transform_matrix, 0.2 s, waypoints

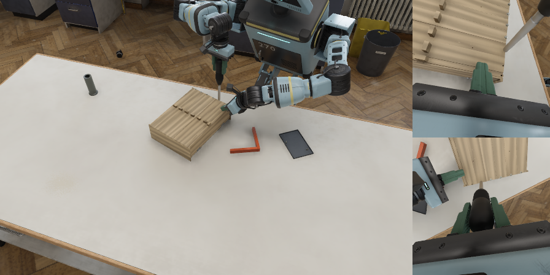R 502 -92 269, 0 0 -100, -5 -100 0, 36. L 553 -34 111, -4 -71 -70, -100 5 0, 0. Base. Camera 1453 501 1107, -54 -38 -75, -56 83 -2
right matrix: 0.999 -0.050 0.004 0.502 -0.050 -0.999 0.002 -0.092 0.004 -0.002 -1.000 0.269; gripper: 0.036
left matrix: -0.031 -0.999 -0.035 0.553 -0.703 0.047 -0.709 -0.034 0.710 0.002 -0.704 0.111; gripper: 0.000
base: 0.000 0.000 0.000

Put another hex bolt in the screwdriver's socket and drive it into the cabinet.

right matrix: 0.999 -0.051 0.001 0.502 -0.051 -0.999 0.009 -0.092 0.000 -0.009 -1.000 0.265; gripper: 0.000
left matrix: -0.032 -0.999 -0.036 0.552 -0.698 0.048 -0.714 -0.033 0.715 0.002 -0.699 0.112
